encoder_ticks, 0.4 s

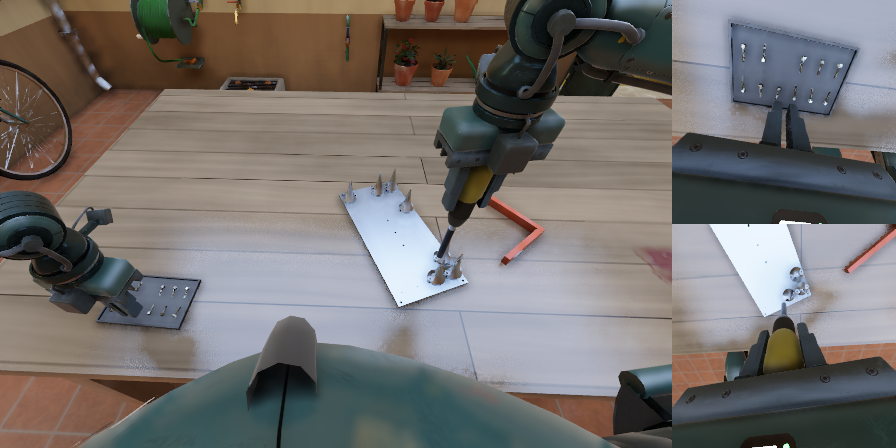R joints 103 57 -87 123 -77 98 67, 366 -217 224, 1 -1 -100, 0 -100 1, 35. L joints 98 70 -119 120 -97 69 36, 365 300 40, 0 -3 -100, -26 -96 3, 7. Torso joints 329. Base. Camera 107 -10 494, 66 -8 -75, -13 -99 0
3223,2701,1056,3447,1171,3165,2805,35,3167,2842,693,3419,942,2830,2455,7,329,0,0,2048

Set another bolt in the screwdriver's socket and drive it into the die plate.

3204,2705,1048,3455,1149,3149,2806,1,3150,2839,683,3410,911,2828,2494,9,329,0,0,2048
